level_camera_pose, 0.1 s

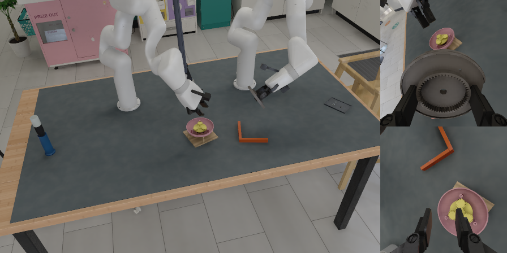R -2 914 1169, 50 86 11, -44 37 -82, 36. L 268 897 1228, -81 54 -20, 6 43 90, 75. Camera 1082, -4 66 75, 100 6 0
R500728542550586511456537418036 L567724557419554480506543590075

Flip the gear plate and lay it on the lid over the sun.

R500727542562578513455548425036 L559721556411539479500548587066
